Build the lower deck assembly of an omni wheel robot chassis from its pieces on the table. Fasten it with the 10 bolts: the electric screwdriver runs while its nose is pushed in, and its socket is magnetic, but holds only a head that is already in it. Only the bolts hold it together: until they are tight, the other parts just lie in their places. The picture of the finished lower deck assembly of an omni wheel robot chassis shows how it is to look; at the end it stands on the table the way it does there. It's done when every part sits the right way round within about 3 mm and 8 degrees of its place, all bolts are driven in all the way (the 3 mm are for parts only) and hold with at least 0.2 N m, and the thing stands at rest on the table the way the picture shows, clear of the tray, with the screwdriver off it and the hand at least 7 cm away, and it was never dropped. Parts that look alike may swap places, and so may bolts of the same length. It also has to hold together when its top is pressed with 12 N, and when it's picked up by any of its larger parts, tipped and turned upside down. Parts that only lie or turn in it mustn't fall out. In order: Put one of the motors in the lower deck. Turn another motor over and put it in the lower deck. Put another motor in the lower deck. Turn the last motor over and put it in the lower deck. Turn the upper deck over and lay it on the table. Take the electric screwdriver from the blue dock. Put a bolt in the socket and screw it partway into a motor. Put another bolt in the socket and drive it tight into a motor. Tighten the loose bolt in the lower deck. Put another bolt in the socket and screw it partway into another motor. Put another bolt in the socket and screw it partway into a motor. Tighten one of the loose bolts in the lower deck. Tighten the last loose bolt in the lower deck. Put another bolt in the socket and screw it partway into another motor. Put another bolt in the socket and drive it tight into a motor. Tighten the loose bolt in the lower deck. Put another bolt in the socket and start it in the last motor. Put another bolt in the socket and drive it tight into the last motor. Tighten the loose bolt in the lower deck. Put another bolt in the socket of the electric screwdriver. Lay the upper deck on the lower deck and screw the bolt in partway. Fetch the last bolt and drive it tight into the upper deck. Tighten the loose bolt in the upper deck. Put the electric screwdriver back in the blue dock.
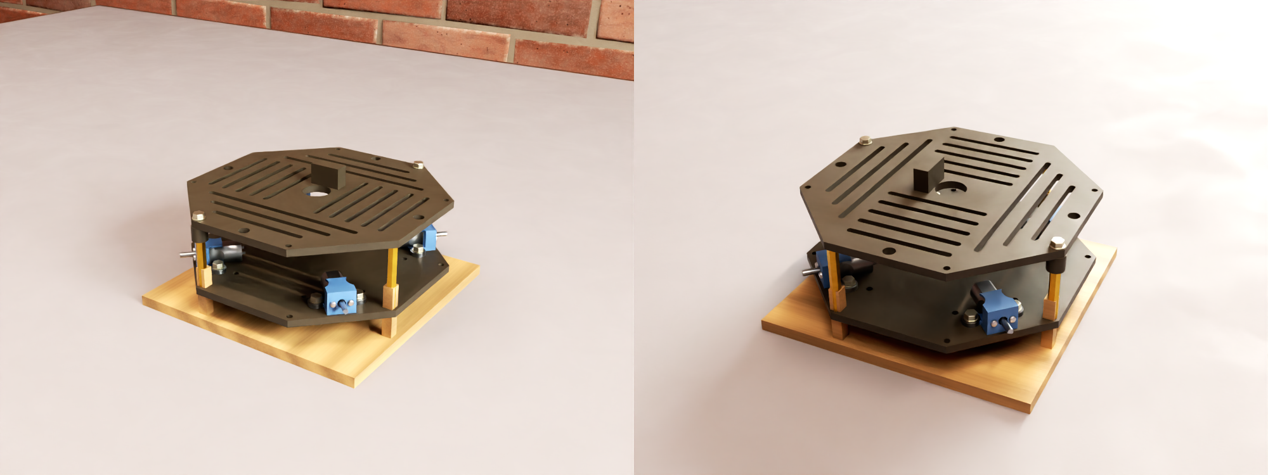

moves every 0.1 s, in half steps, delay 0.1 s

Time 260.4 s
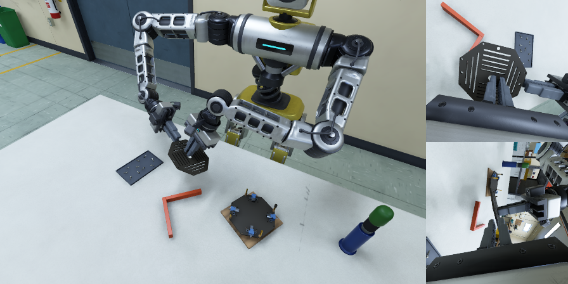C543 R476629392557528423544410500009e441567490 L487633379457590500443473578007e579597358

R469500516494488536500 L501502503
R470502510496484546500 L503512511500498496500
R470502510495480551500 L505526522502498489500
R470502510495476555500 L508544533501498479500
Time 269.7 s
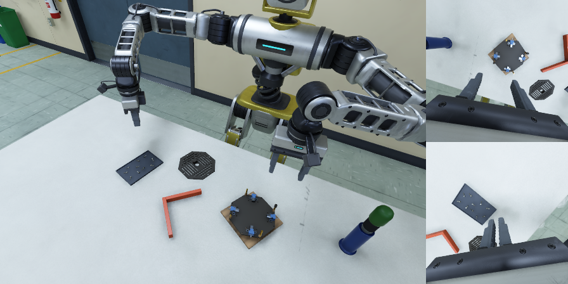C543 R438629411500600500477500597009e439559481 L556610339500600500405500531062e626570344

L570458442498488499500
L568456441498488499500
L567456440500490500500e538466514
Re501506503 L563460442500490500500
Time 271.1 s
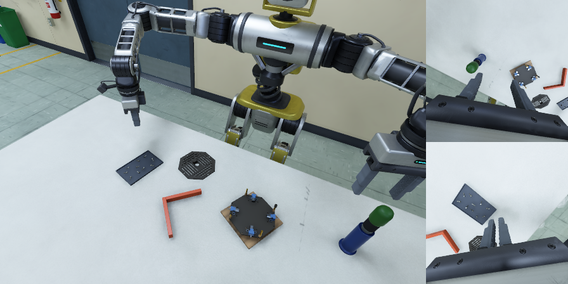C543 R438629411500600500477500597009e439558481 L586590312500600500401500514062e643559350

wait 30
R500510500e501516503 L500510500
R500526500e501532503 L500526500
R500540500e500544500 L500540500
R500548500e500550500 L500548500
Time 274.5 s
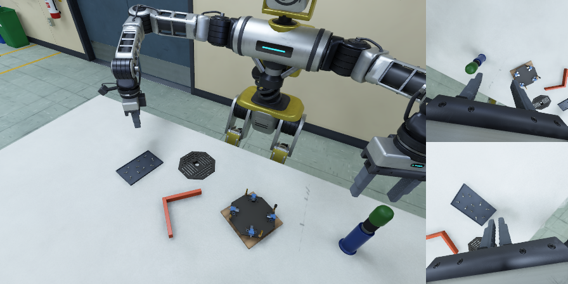C543 R438632411500600500477500597009e439562481 L586593312500600500401500514062e643563349

R500552500e500554500 L500552500
R500548500e500550500 L500548500
R500538500e500538500 L500538500
R500522500 L500522500
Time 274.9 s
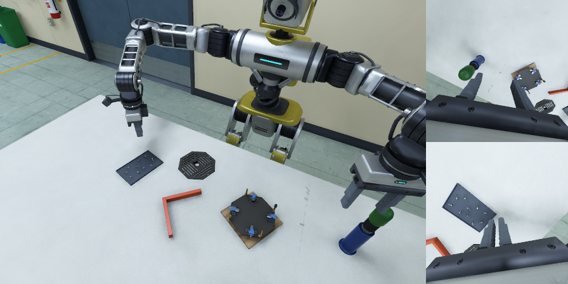C543 R439643411500600500477500597009e439573481 L586604312500600500401500514062e643573350

hold
hold
hold
hold
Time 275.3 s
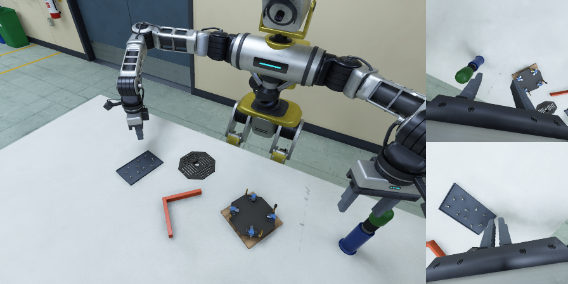C543 R439646411500600500477500597009e439575481 L586607312500600500401500514062e643575350

hold
B500500501
R502500492 L509500501500498500500 B500500511
R508500475500496500500 L528500503500494500500 B500500528
R518500455500490500500 L551502508500490500500 B500500543
R523500451500488500500 L554502511502488501500 B500500548
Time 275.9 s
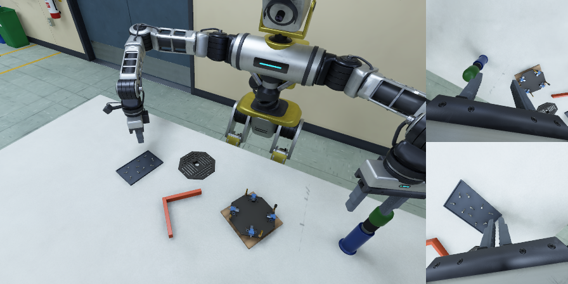C543 R441646403500600500473500596009e437575474 L594607314500600500400500508062e650575354

R516500470500492500500 L534500509 B500500541
R499500502500500500500 L497500501500500500500 B500500524
R480500533500508500500 L462500489500508500500
R472500546498512499500 L445498483501512498500
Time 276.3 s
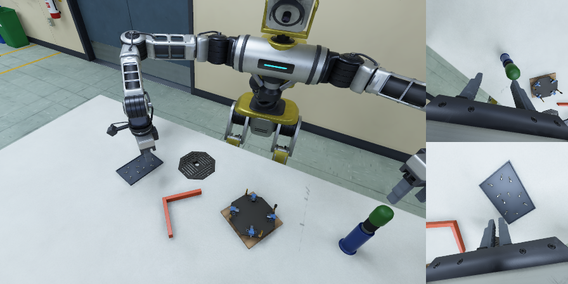C543 R452646383500600500456500590009e436574451 L617607320499600500400499491062e666576368

R477500538498510499500 L454498487499510497500
R488500521 L477500491
R498500508 L493502496
hold
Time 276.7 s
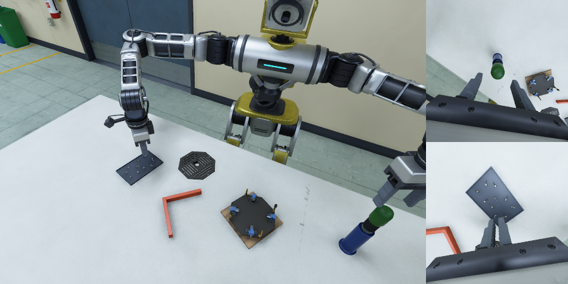C543 R447646391500600499463501593009e436575461 L608607317500600500400500498062e659575363

hold
hold
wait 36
R498502499500498500500 L500504500
R496506500500494500500 L499520497
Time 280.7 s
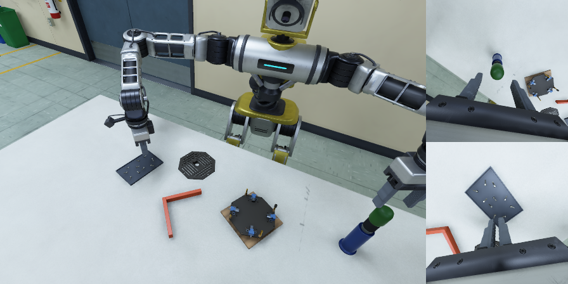C543 R447646391500600500462500593009e436575461 L608607317500600500400500498062e659575363

R491512499500488500500 L500540496
R488516497501480498500 L502556497
R484520495501474498500 L502564497
R481524496503472499500 L499566497
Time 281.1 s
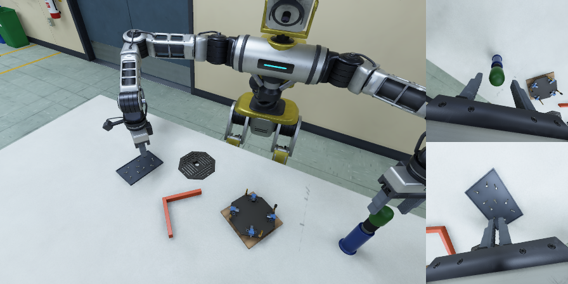C543 R445648391501600500454500589009e436576460 L608615316500600500400500498062e659578363

R480526498503470499500 L498562499
R483524497501472498500 L500552500
R487520499501478498500 L502540501
R489514498500484500500 L500526500
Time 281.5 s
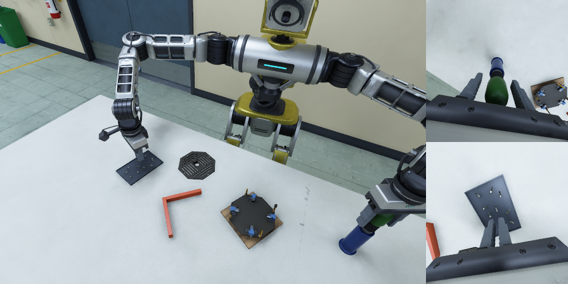C543 R441654390502600502436499576009e436577458 L608629316500600500400500498062e661583364

R494508499500490500500 L500516500
L500512500
L500510500502500501460
R500500500 L500504500500500500460
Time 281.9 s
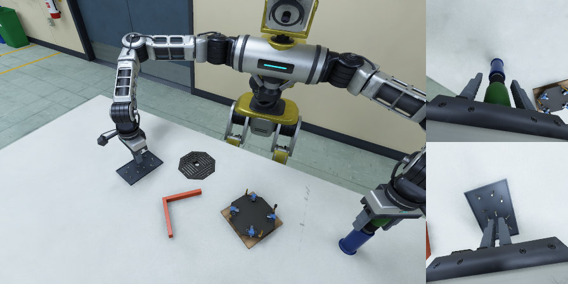C543 R439656390502600503429499571009e436578457 L608633316500600500400500498062e661584365

L500504500500500500460
L500504500500500500490
L500504500500500500490
L500504500500500500490
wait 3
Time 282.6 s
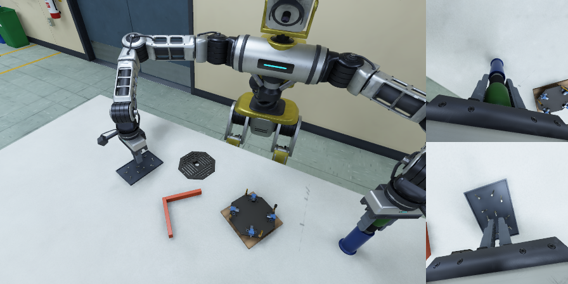C543 R439656390502600502430500571009e436578457 L608633316500600499400500498036e661584365

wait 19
R501502498
R501514498
R498526499
R498528499
R500524500
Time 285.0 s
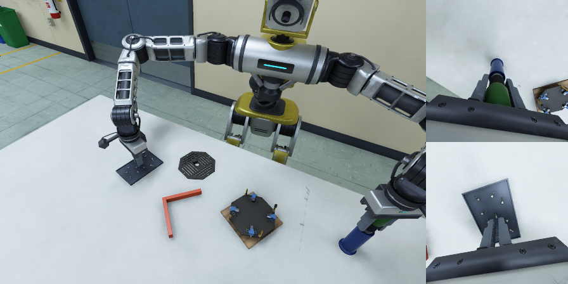C543 R439659390502600503430499571009e436578456 L608633316500600500400500498036e661584365

R500520500
R500516500
R500510500
R500504500500500500497
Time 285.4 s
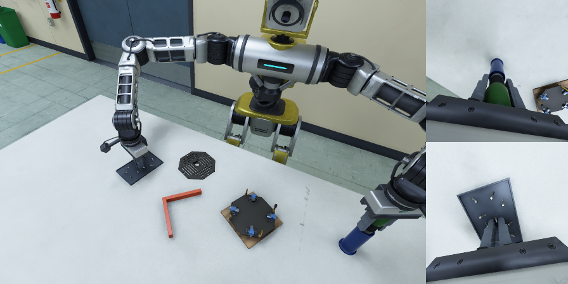C543 R439663390502600503430500571008e436580454 L608633316500600499400500498036e661584365

hold
hold
R500504500500500500497
hold
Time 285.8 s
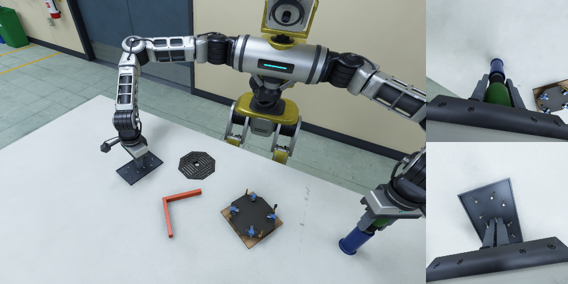C543 R440663390502600502429500571002e436580454 L608633316500600499400500498036e661584365

hold
R499504502501500498506
hold
hold
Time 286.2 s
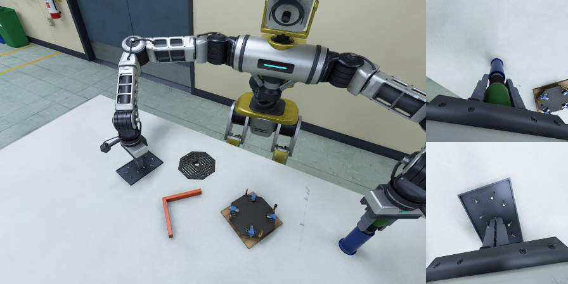C543 R440663390503600502429500571002e436580455 L608633316500600499400500498036e661584365

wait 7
Re501540514
Le500502500
Re501514505
hold
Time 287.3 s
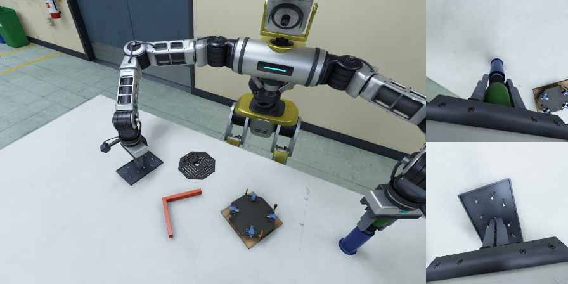C543 R440663390502600502430500571002e436584456 L608633316500600499400500498036e661585365

hold
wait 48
R500502500
R500490500 L500496500
R500470500500498500500 L500482500
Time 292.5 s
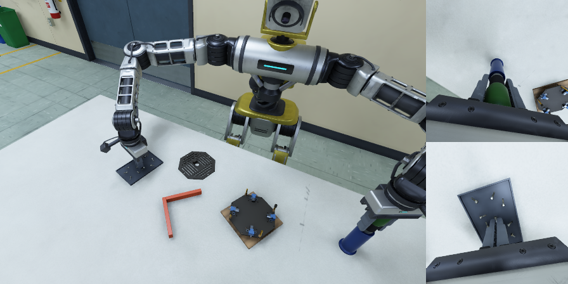C543 R439663390502600502429500571002e436585456 L608633316500600499400500498036e661585365

R521460489497488493500 L500460500
R549466476492476486500 L500440500
R572478462490468482500 L501430498
R588486455486462480500 L500424500
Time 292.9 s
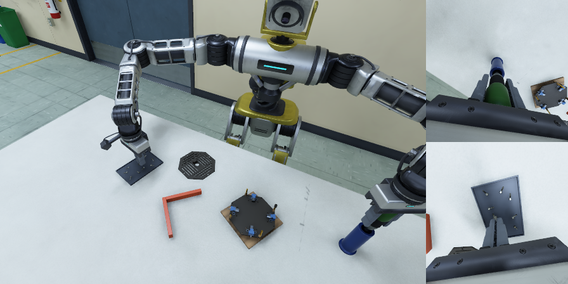C543 R445656387507600500423506564002e436584457 L608626316500600500400500498036e661582364

R596492453483456478500 L498422499
R599494452478452475500 L497426501e489466491
R597490451472450474500 L499440502e493462496
R597490451467446473500 L500458500e496466500
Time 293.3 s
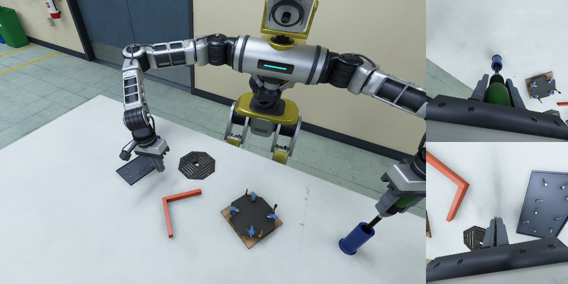C543 R465654377525597493409526534002e437585449 L608609316500600500400500498036e658576363

R597490451460442474500 L486480503500502500500e492476498
R599484452454442472500 L466494510500506500500
R597482451447444475500 L441504516500512500500
R596486453443448478500 L423512519500516500500
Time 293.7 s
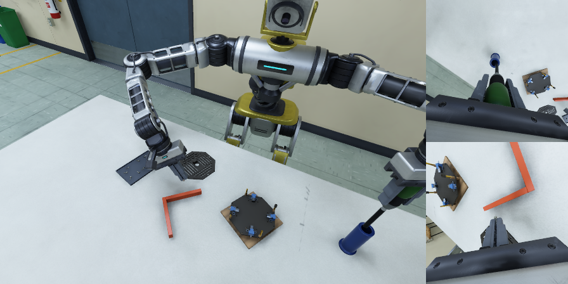C543 R487651366550585482413547482002e439591443 L604604317500600500400500500036e657571362

R594484452442452479500 L409514523500522500500
R594484452443456482500e524540463 L403514526502528501500
R594484449444462485500 L402514527502532501500
R593486451445468486500 L402516527500532500500
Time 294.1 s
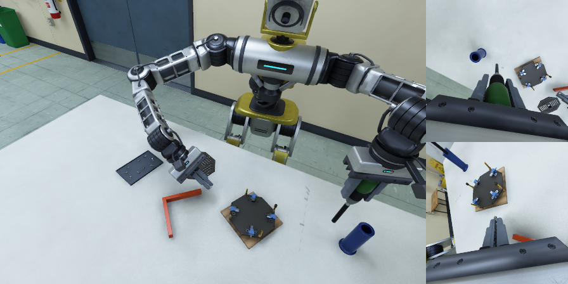C543 R509648355570566473437540434002e443599436 L585607322500600500401500517036e646571356

R593488453451474489500 L402516527499532502500
R593488453455480489500 L401512525499528502500
R586492458460484492500 L409514523500524500500
R573500464466488494500 L422518521500518500500
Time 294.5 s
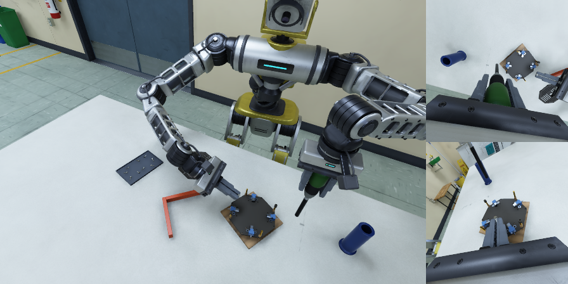C543 R530645344582547467456515411002e453610426 L563610328500600500408500540036e630572350

R552512475477492496500 L452524513499512502500
R532522486489498498500 L481530505
R513520494 L497522501
hold
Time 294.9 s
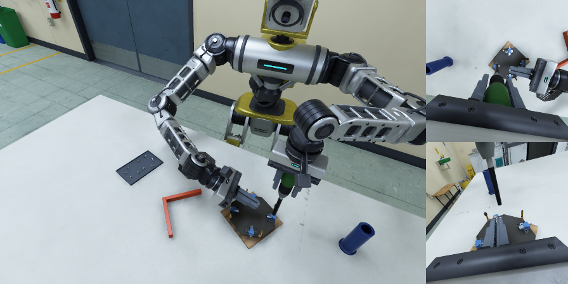C543 R542647338586538465462500407002e461618421 L552616331500600500413500549036e620574349

R499502502
hold
hold
L500498500
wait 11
R502510501498498499508
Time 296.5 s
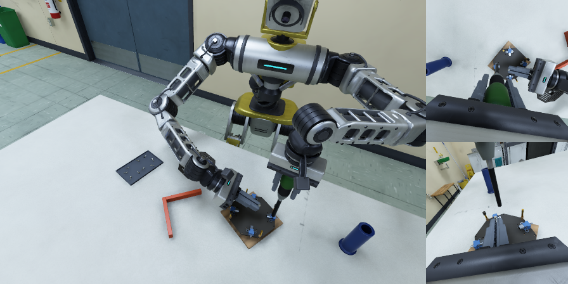C543 R542648338586538465462500408002e462619421 L552617331500600500413500549036e621575349

R503526502
R502534504
R499528502
R496522502
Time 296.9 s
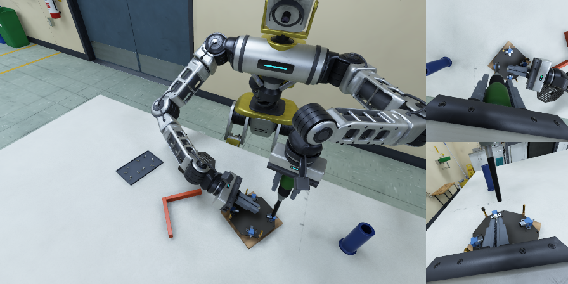C543 R543653339586537465463500407002e464621422 L552617331500600500413500549036e621575349

R496516502
R496512502
R497506501
hold
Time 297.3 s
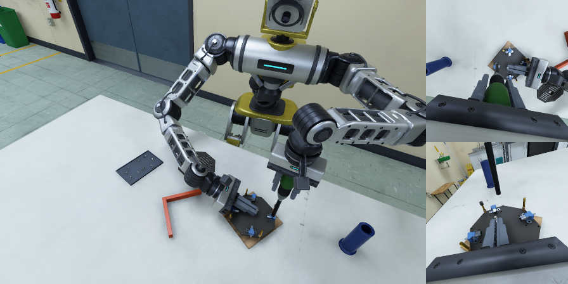C543 R542656339586537465463500407002e465623423 L552617331500600500413500549036e621575349

hold
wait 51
L494500506
L489502510
L485502514
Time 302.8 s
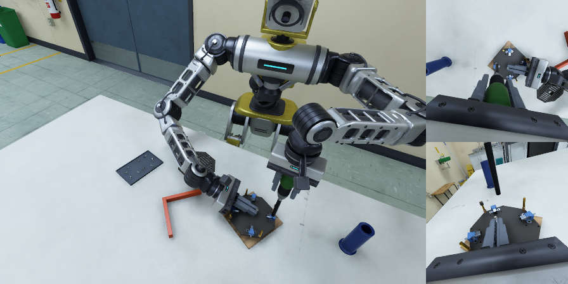C543 R542656339586536465463500407002e465623423 L551617331500600500413500549036e620575349

L485502514
L487502513503500507500
L493504512506500513500
L502504508508500519500
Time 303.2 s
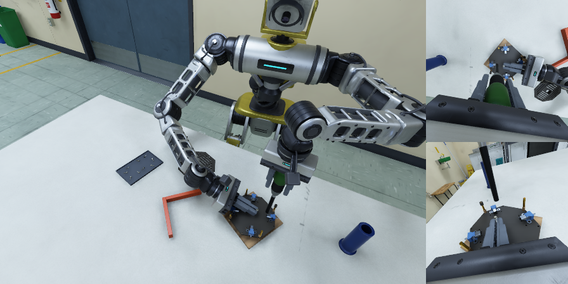C543 R542656339586536465463500407002e465623423 L548618335496600501413496549036e620576349

L508506507510500522500
L510510503509500524500
L509514501508500521500
L506514501506500513500
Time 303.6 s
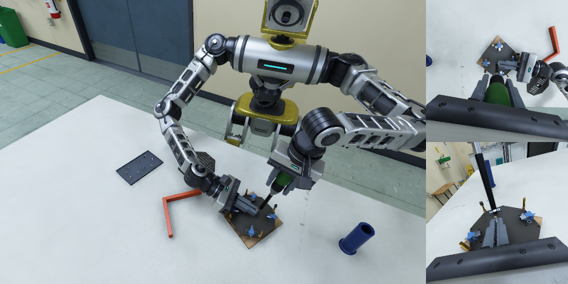C543 R542656339586536465463500407002e465623423 L549620336482598507414481548036e628580350

L500510500
hold
hold
hold
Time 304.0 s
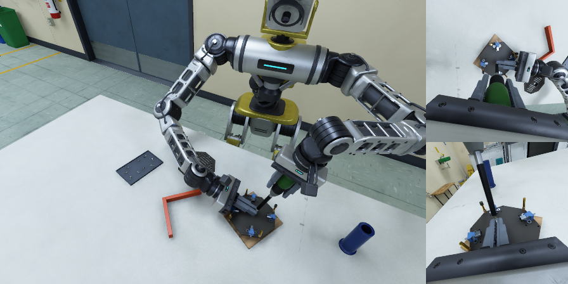C543 R542656339586536465463500407002e465623423 L550622336476597509416475547036e631583351

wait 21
L500500500
L500502500
L500506500
L497508501
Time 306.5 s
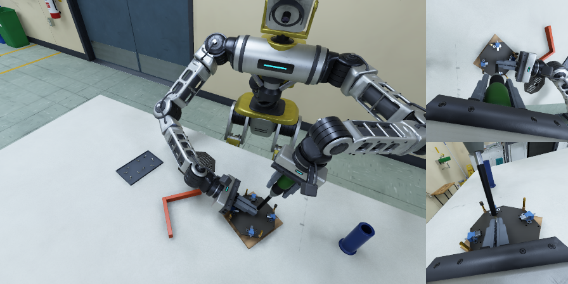C543 R542656339586536465463500407002e465623423 L550623336476597509416475547036e631583351

L497508501
L497506501
L497508501
L497510501
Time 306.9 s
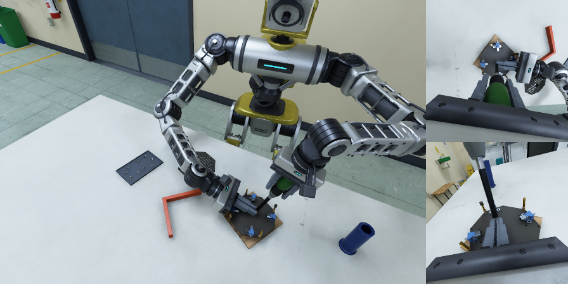C543 R542656339586537465463500407002e465623423 L549624336476597509416475547036e631583351

L496512502
L496514502
L496514502
hold
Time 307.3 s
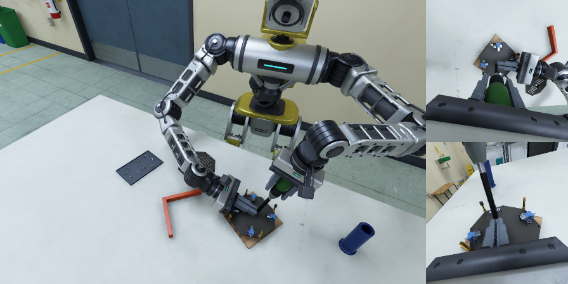C543 R542656339586537465463500407002e465623423 L549625336477597509415476547037e630584351

hold
L497502501
L499496502
hold
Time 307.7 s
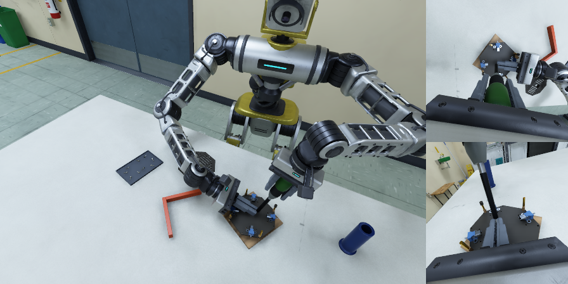C543 R542656339586537465463500407002e465623423 L549625336477597509415475547037e630584351

hold
hold
hold
Le496520502
hold
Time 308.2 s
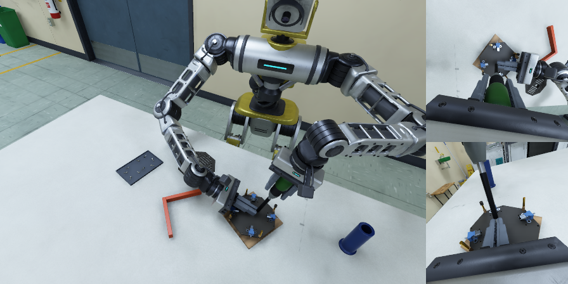C543 R542656339586537465463500407002e465623423 L549625336477597508415476547037e630584351

hold
hold
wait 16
R500506500501500503515
R500506500501500503510
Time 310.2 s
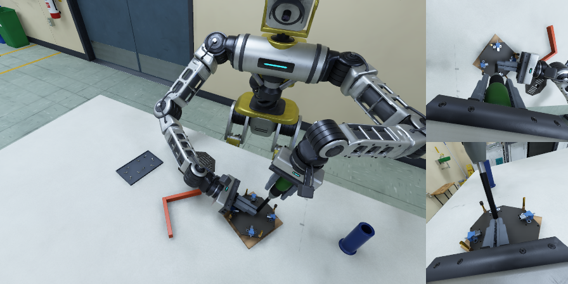C543 R542656339586537465463500407002e465623423 L549625336477597508415476547037e630586351

L498500499
hold
hold
L500494500
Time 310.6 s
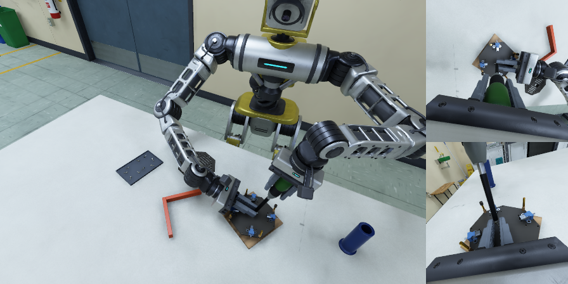C543 R542656339586537465463499407012e465623423 L549625336476597509416475547036e630586351

L503490499
L504480498498500499500
L501470494498500496500
L483472485496500491500
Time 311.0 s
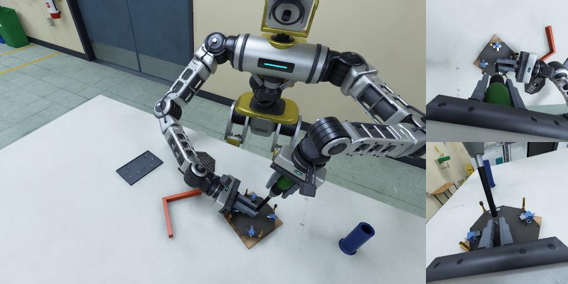C543 R542656339586537465463499407012e465623423 L549622336477597509415476548036e630585351

L464484471493500484500
R499500502 L451492461492500481500
R499494502 L448494459492500481500
R500492500 L452504467492500481500
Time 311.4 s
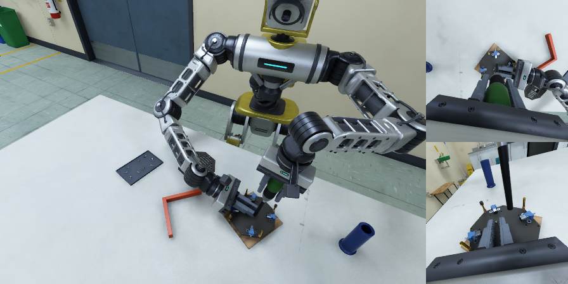C543 R542656339586537465463500407012e465622423 L541619329489599505413488548036e617580349

L461516476491500483500
L476524486493500489500
L491526495
L498518499
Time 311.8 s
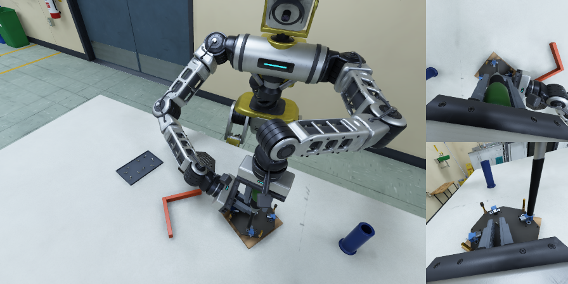C543 R542655339586538465463499407012e464622423 L534623325500600500413500549036e601577350

hold
hold
hold
Re510524511
hold
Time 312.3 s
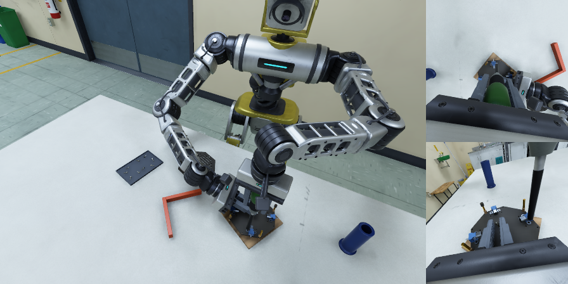C543 R542655339586538465463499407012e465624423 L534625325499600500413499549036e601579350

hold
hold
hold
hold
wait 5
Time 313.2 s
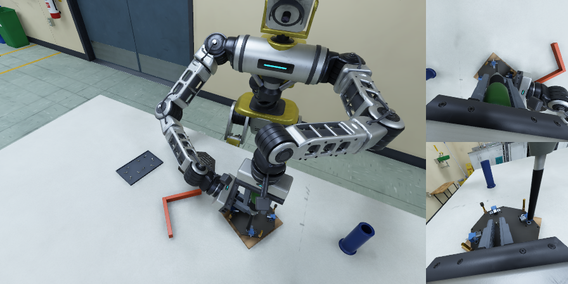C543 R542655339586538465463499407012e466625424 L534625325499600500413499549036e601579350

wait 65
R500498500 L500496500
R497494501 L502478501
R493490503 L504458500
R490482505 L524450496
R487478506500500504500 L550450490
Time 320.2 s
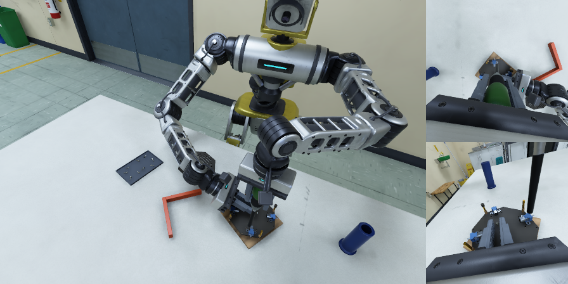C543 R540653340586538465463499407012e464624424 L536617324499600500413500549036e603575350

R485480505503498518500 L574458486
R484484507504496533500 L590466482e579480496
R484484507505492543500 L597470479e585476502
R487488506506490548497 L597470482
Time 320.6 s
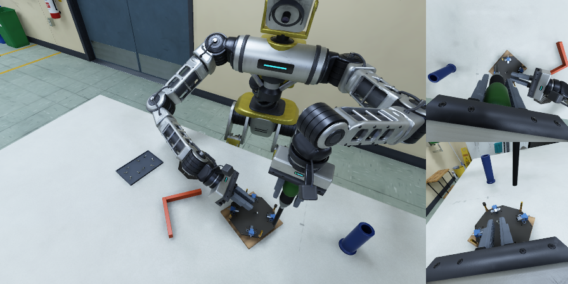C543 R538649341579553468465495406012e460617422 L552610321499600500413499549036e615572349

R495492501508488556508 L597470482e579476512
R504496498511486563500 L596470480
R509496493513486564500 L585476483e562482516
R510498492516484563500 L569488486
